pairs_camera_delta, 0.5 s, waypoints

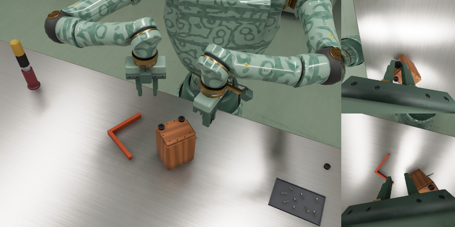R -69 -67 1012, -1 63 77, 100 -2 2, 34. L 106 15 936, 1 63 78, -55 65 -52, 19. Base. Camera 933, 0 -63 -78

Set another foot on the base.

R: position x=+0 y=+0 z=-1 rotation rx=+0.0 ry=+0.1 rz=+0.0 | L: position x=-57 y=+13 z=+9 rotation rx=+0.0 ry=+2.5 rz=+3.9 grip=-19 | base forward=+0 left=+0 turn_left=+0.0
